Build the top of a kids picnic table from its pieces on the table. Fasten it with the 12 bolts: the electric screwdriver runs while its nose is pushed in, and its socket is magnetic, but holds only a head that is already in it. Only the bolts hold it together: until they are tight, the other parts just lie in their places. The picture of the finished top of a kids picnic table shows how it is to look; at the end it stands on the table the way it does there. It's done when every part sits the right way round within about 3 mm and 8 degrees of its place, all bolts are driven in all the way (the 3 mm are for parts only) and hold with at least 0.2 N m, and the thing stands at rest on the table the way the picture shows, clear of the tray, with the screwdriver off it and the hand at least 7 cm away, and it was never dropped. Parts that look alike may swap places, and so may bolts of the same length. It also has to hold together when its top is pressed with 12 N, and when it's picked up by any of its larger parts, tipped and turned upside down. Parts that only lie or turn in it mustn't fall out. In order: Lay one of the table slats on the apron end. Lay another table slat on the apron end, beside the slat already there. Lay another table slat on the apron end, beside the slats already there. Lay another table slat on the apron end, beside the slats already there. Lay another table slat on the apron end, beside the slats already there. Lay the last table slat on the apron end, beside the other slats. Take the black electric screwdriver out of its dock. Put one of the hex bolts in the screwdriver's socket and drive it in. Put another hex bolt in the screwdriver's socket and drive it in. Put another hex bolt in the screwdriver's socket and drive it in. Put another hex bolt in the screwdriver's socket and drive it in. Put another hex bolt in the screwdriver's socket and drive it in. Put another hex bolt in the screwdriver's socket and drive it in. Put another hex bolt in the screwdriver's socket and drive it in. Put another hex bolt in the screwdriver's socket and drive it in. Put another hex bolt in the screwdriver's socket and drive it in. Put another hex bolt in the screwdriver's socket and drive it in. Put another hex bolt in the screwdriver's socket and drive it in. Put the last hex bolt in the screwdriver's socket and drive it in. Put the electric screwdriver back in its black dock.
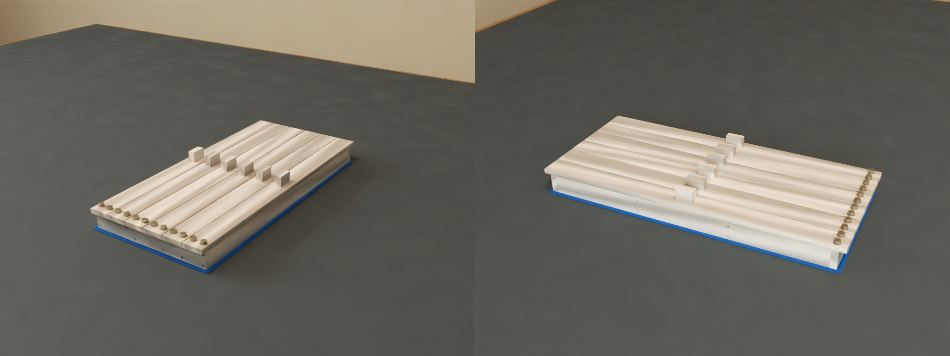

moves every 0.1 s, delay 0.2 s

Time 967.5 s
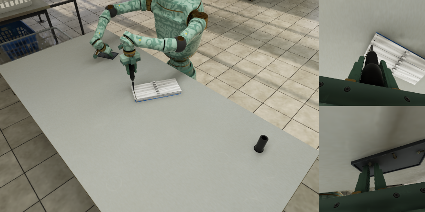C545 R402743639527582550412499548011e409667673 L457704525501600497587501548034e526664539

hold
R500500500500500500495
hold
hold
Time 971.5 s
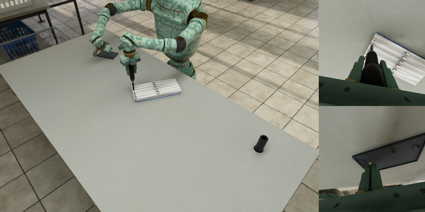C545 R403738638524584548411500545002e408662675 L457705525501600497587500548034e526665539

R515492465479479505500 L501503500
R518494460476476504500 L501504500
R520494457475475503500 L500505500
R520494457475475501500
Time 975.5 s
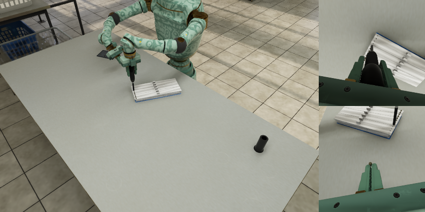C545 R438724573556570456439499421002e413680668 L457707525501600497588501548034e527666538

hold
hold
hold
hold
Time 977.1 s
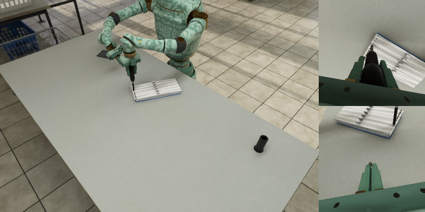C545 R438724573556570456439500421002e413680668 L457706525501600497585501552034e527665538

L501491501
L500490500
L500487500
L500484501
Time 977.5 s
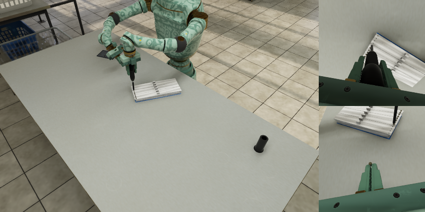C545 R438724573556570456439499421002e413680668 L457704525501600497585501553034e527663538

L500484502
L500489501
hold
hold
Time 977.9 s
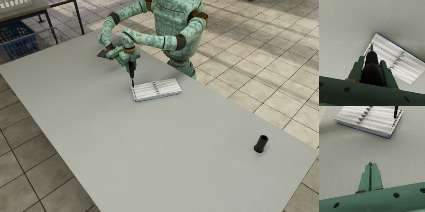C545 R438724573556570456439499421002e413680668 L457699525501600497585501553034e526660539

hold
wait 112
L500497502500499500500
L500495504500498500500
L498491510500495500500
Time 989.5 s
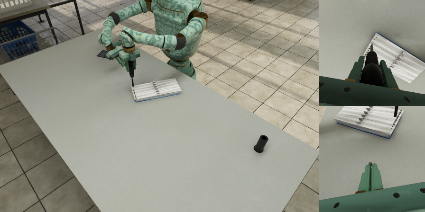C545 R438724573556570456439500421002e413680668 L457698525501600497585501553034e526660539

L494486519500490500500
L490484531500484500500
L487484539500479500500
L484483544500475500500
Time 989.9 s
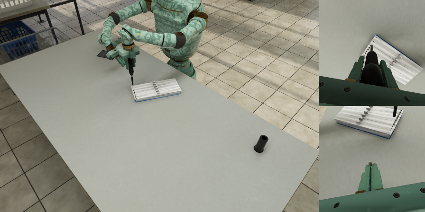C545 R438724573556570456439500421002e413680668 L455694531502600497578501562034e524656540

L484483546501474500500
L484483545501475500500
L485483543500476500500
L485483541500476500500
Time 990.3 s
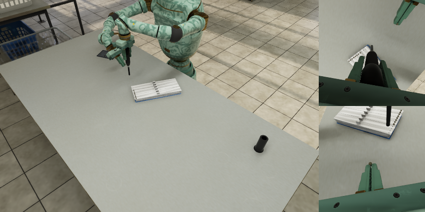C545 R438724573556570456439500421002e413680668 L449689547502600498555501584034e520649544

L485484540500477500500
L487489534500480500500
L491495526500486500500
L495500515500491501500
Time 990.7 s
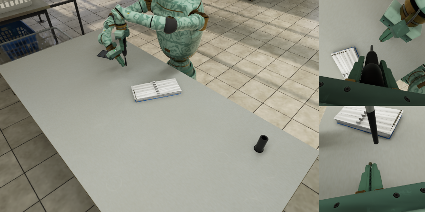C545 R438724573556570456439500421002e413680668 L442682565503600499522501598034e512640553

L498502507
L500503503
hold
hold
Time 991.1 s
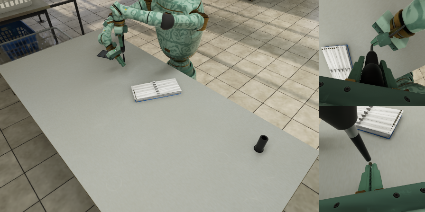C545 R438724573556570456439500421002e413680668 L439682572503600499507501600034e509638557

hold
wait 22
L501499501
L501502501
L501504500
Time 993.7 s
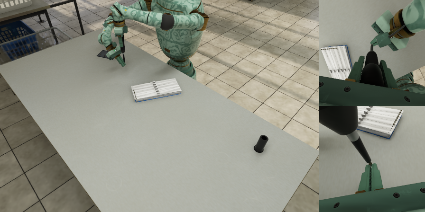C545 R438724573556570456439500421002e413680668 L439683573503600499508501600034e509638557

L500505500
L500504501
L500502501
L501501501
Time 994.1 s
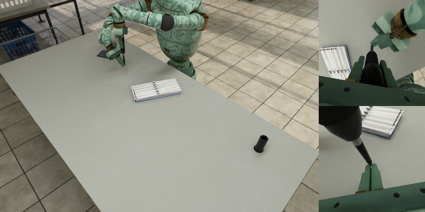C545 R438724573556570456439500421002e413680668 L439685573503600499507501600034e509640556

L501501501
hold
L501500500
L501500500
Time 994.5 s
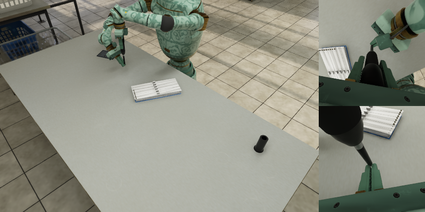C545 R438724573556570456439500421002e413680668 L439686573503600499508501600034e509640556

L501500500
L500500500
hold
hold
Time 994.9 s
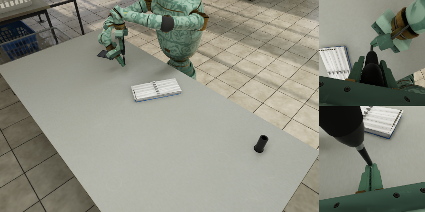C545 R438724573556570456439499421002e413680668 L439687573503600499508501600034e509641556

hold
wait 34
R501499500499499500514
R501499500499499500507
R500499501500500500500
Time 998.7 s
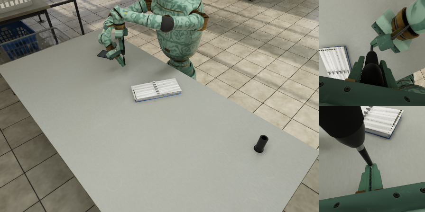C545 R438724573556570456439499421002e413680668 L439687573503600499508501600034e509641556

hold
L501498501
R499497502 L501496501
R496495505500499501500 L502495499
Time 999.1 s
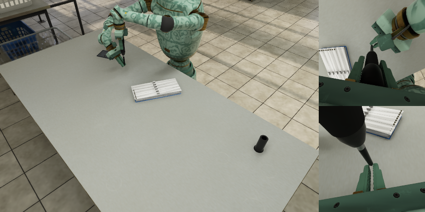C545 R438724573556570456439499421008e413680668 L439687573503600499508501600034e509641556

R492494510502498503500 L504494494
R488495516504496507500 L507496486
R485498524508493513500 L510500476
R484502532511489519500 L514505467
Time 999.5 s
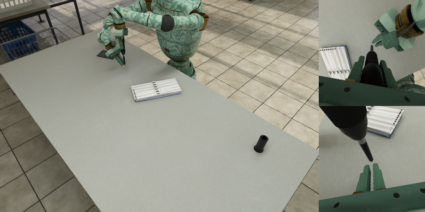C545 R436722575556571458440499420008e412678670 L439686572503600499508501600034e510640555

R482507537513486524500 L516508461
R480510540514484527500 L517510459
R479510541513483529500 L517509460
R479509540511482530500 L516509461
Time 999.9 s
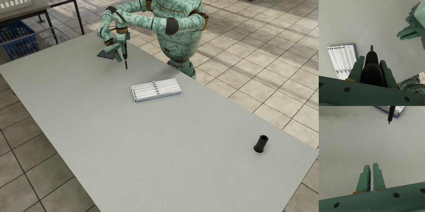C545 R429723587540588476453497412008e409668672 L444688558503600499508501600034e516643548

R479508538508481529500 L516509460
R480507534506478525500 L515510462
R481506532503473521500 L514512466
R484505528501469516500 L511513474
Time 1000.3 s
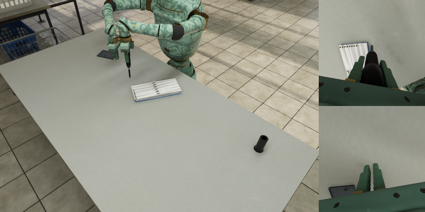C545 R419728606499600497482496402008e408655677 L452694539503600499508501600034e524649541

R487505525499468512500 L507513484
R488505522498467509500 L503512492
R488505522498466508500 L502508497
R488506523497465508500 L501504500
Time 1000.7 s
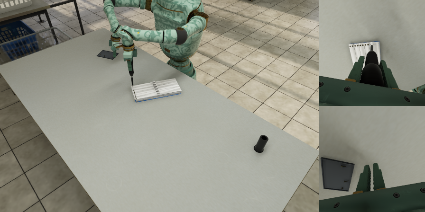C545 R413730615480598492522497402008e406652685 L455699529503600499508501600034e527652539

R489505523495464507500
R490506523494464506500
R492506522493465505500
R493507519493468505500
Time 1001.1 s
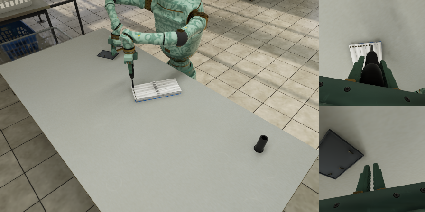C545 R407733626477594473573498432008e407654709 L456702528503600499507501600034e527654538

R494508515494475504500
R495510511496483502500
R498512507498491501500
R500512503499496500500
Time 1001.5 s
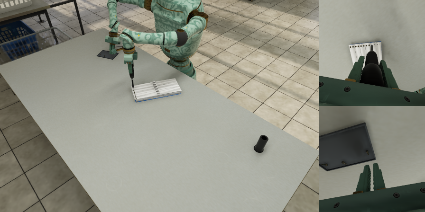C545 R404736633486589457595499468008e411658724 L456702528503600499507501600034e527654538

R500509501500499500500
R500505500e499498496
hold
hold
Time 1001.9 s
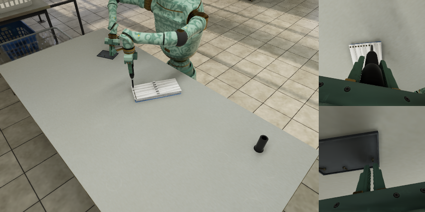C545 R404741634489589455596499474008e411659724 L456702528503600499507501600034e527654538

R501500501
hold
hold
hold
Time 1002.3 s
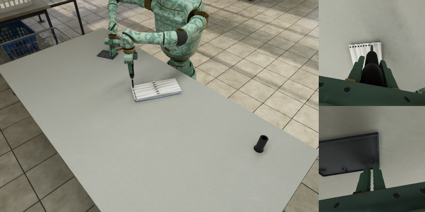C545 R404741634489589455596499473008e411658724 L456702528503600499508501600034e527653539

hold
hold
hold
hold
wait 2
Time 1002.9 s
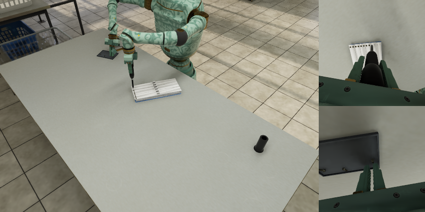C545 R404741634489589455596499473008e411658724 L456702528503600499508501600034e527653539

hold
hold
hold
hold
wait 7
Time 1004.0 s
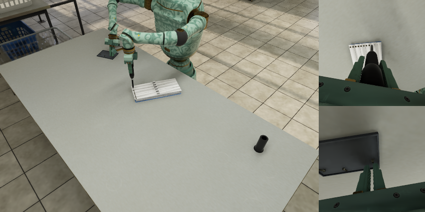C545 R404741634489589455596499473008e411658724 L456702528503600499508501600034e527653539

hold
hold
hold
hold
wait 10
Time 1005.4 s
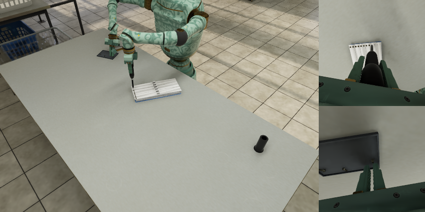C545 R404741634489589455596499473008e411658724 L456702528503600499508501600034e527653539

hold
hold
hold
hold
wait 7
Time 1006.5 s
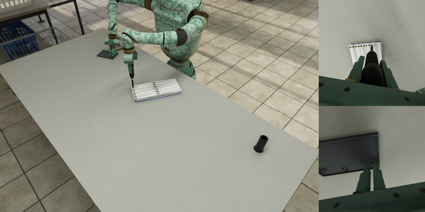C545 R404741634489589455596499473008e411658724 L456702528503600499508501600034e527653539

hold
hold
hold
hold
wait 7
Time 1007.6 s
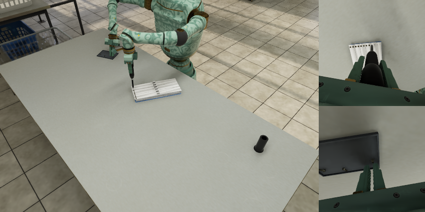C545 R404741634489589455596499473008e411658724 L456702528503600499508501600034e527653539

hold
hold
hold
hold
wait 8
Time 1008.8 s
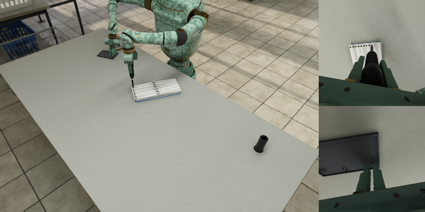C545 R404741634489589455596499473008e411658724 L456702528503600499508501600034e527653539

hold
hold
hold
hold
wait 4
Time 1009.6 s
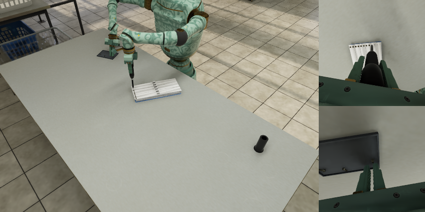C545 R404741634489589455596499473008e411658724 L456702528503600499508501600034e527653539

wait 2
L501500501
L501501501
L501502501
hold
L500501501
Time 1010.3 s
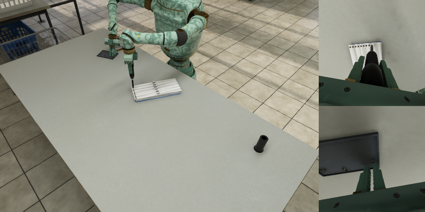C545 R404741634489589455596499473008e411658724 L456703528503600499507501600034e527654539

hold
L501500500
L501500500
hold
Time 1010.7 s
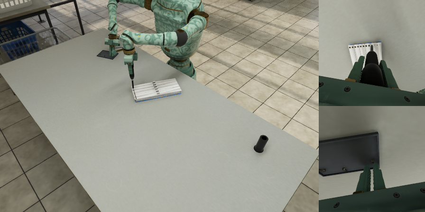C545 R404741634489589455596499473008e411658724 L456704528503600499508501600034e527654539

hold
hold
hold
hold
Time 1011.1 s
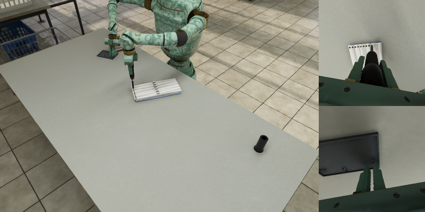C545 R404741634489589455596499473008e411658724 L456704528503600499508501600034e527654538

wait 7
L500500500
hold
L501500500
L501500500
L501501501
L500501501
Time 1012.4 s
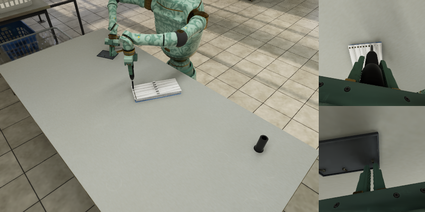C545 R404741634489589455596499473008e411658724 L456705528503600499508501600034e527655538

hold
hold
hold
hold
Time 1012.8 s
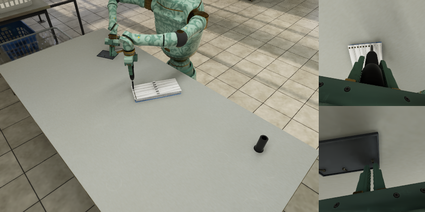C545 R404741634489589455596499473008e411658724 L456705528503600499508501600034e527655539

hold
hold
hold
L501500500
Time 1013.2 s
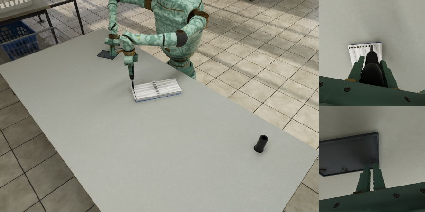C545 R404741634489589455596499473008e411658724 L456705528503600499508501600034e527655539

L501502500
L500503500
L500505501
L500505501
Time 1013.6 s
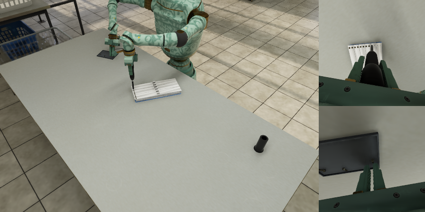C545 R404741634489589455596499473008e411658724 L456705528503600499507501600034e528655538

hold
hold
hold
hold
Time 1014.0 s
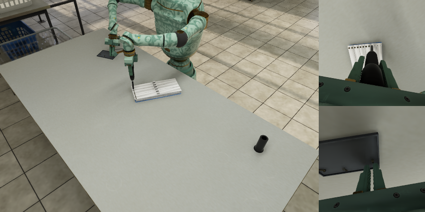C545 R404741634489589455596499473008e411658724 L456706528503600499507501600034e527656538

L501504501
hold
hold
hold
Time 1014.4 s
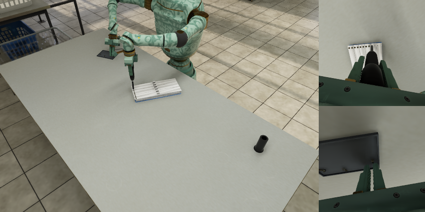C545 R404741634489589455596499473008e411658723 L456706528503600498507501600034e527656538

L500504500
hold
hold
hold
